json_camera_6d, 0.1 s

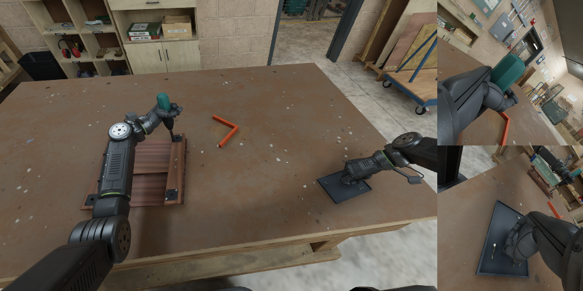R 443 131 675, 0 65 76, -100 0 -1, 0, tips 15 34 89, 16 45 91, 6 38 53, -8 36 47, -18 35 43. L -123 -125 656, 99 -9 9, 12 80 -59, 0, tips 12 -37 97, 18 -23 95, 6 -33 64, -8 -32 63, -19 -31 62. Base. Camera 598, 0 -66 -75
{"right": {"position": [0.443, 0.131, 0.675], "rotation": [0.006, 0.758, -0.653, -1.000, 0.003, -0.006], "gripper": 0.000, "thumb": [0.015, 0.034, 0.089], "index": [0.016, 0.045, 0.091], "middle": [0.006, 0.038, 0.053], "ring": [-0.008, 0.036, 0.047], "little": [-0.018, 0.035, 0.043]}, "left": {"position": [-0.123, -0.125, 0.656], "rotation": [0.022, -0.596, -0.803, 0.123, 0.798, -0.590], "gripper": 0.000, "thumb": [0.012, -0.037, 0.097], "index": [0.018, -0.023, 0.095], "middle": [0.006, -0.033, 0.064], "ring": [-0.008, -0.032, 0.063], "little": [-0.019, -0.031, 0.062]}, "base": [0.000, 0.000, 0.000]}

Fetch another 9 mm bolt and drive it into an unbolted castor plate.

{"right": {"position": [0.442, 0.124, 0.667], "rotation": [0.007, 0.757, -0.653, -1.000, 0.004, -0.005], "gripper": 0.000, "thumb": [0.015, 0.036, 0.089], "index": [0.016, 0.043, 0.089], "middle": [0.006, 0.038, 0.054], "ring": [-0.008, 0.035, 0.048], "little": [-0.018, 0.035, 0.043]}, "left": {"position": [-0.123, -0.121, 0.660], "rotation": [0.006, -0.598, -0.801, 0.123, 0.796, -0.593], "gripper": 0.000, "thumb": [0.018, -0.054, 0.090], "index": [0.022, -0.004, 0.076], "middle": [0.006, -0.034, 0.059], "ring": [-0.009, -0.034, 0.055], "little": [-0.018, -0.033, 0.050]}, "base": [0.000, 0.000, 0.000]}
